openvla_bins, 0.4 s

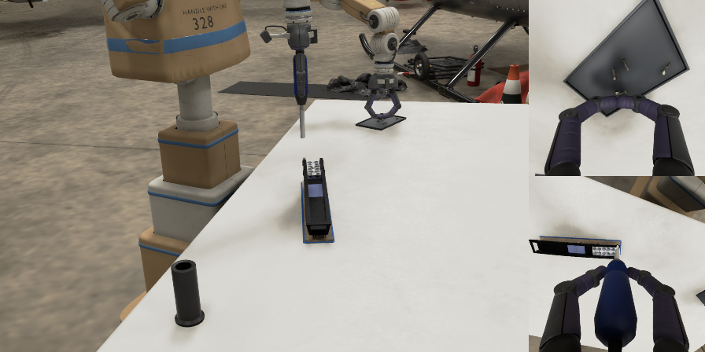R 85 -202 1362, 6 94 35, 4 -35 94, 26, tips 0 -22 146, 0 21 146. L 370 -177 1855, 2 96 27, 99 -7 15, 0, tips 0 7 129, 0 -5 130. Base. Camera 558, -6 -93 -37

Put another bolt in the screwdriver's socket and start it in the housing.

128 128 128 128 128 128 22 128 128 128 128 128 128 94 141 92 97 30 123 0 128 128 128 128 128 128 128 128 128
